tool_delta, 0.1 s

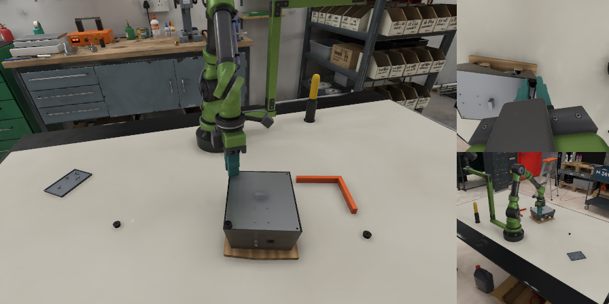R -6 400 520, 0 100 -1, -26 1 97, 17. Camera 505, -2 56 83, 100 4 0

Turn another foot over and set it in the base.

R500500501500500500514
